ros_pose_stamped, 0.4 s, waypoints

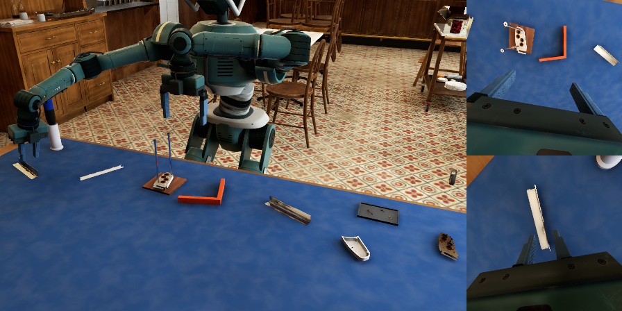R 558 -476 65, 1 -25 -97, -96 28 -8, 33. L 469 103 276, 0 0 -100, 0 100 0, 110. Base. Camera 1353 665 670, -81 -38 -44, -43 90 1
right_pose: {position: {x: 0.5581, y: -0.4758, z: 0.0647}, orientation: {x: 0.591, y: -0.797, z: 0.103, w: 0.071}}
right_gripper: {position: 0.0325}
left_pose: {position: {x: 0.4694, y: 0.1030, z: 0.2760}, orientation: {x: 0.001, y: -1.000, z: 0.000, w: 0.001}}
left_gripper: {position: 0.1100}
base: {forward: 0.0000, left: 0.0000, turn_left: 0.000}

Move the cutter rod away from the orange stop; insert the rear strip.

right_pose: {position: {x: 0.5533, y: -0.4990, z: 0.0258}, orientation: {x: 0.587, y: -0.794, z: 0.141, w: 0.077}}
right_gripper: {position: 0.0200}
left_pose: {position: {x: 0.4694, y: 0.1031, z: 0.2760}, orientation: {x: 0.001, y: -1.000, z: 0.000, w: 0.001}}
